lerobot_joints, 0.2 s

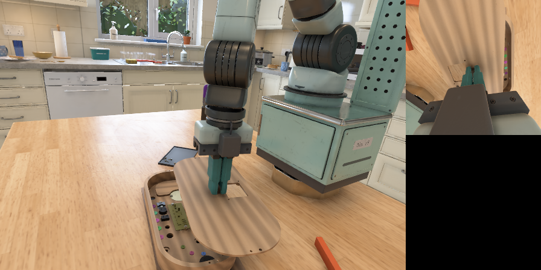R joints -4 39 14 126 -30 16 -32, 369 79 119, 2 3 -100, 97 -25 1, 7. Camera 606 414 370, -47 -81 -35, -87 48 7
{"j1.pos": -3.6, "j2.pos": 39.1, "j3.pos": 14.4, "j4.pos": 126.2, "j5.pos": -29.7, "j6.pos": 15.8, "j7.pos": -32.5, "grip.pos": 7}

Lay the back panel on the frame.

{"j1.pos": -0.2, "j2.pos": 39.7, "j3.pos": 12.8, "j4.pos": 128.9, "j5.pos": -33.2, "j6.pos": 12.9, "j7.pos": -36.5, "grip.pos": 5}
